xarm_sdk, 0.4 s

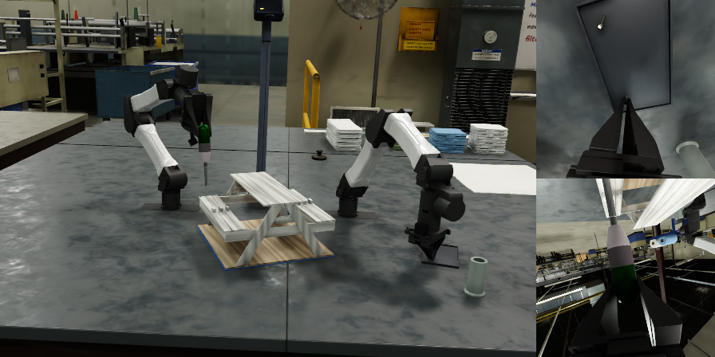R 252 -157 297, 82 50 -28, -52 86 0, 35. L 417 490 18, 0 0 -100, 66 76 -1, 6. Camera 1751 82 589, -96 -3 -27, -4 100 3
right.set_servo_cartesian([251.9, -157.3, 296.9, 179.0, 74.0, -149.8])
right.set_gripper_position(401)
left.set_servo_cartesian([417.0, 489.8, 17.5, -179.7, -0.1, 139.0])
left.set_gripper_position(72)

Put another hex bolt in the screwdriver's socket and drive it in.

right.set_servo_cartesian([251.9, -157.1, 296.7, 179.0, 73.9, -149.7])
right.set_gripper_position(288)
left.set_servo_cartesian([416.6, 489.6, 15.1, -180.0, 0.1, 136.7])
left.set_gripper_position(166)
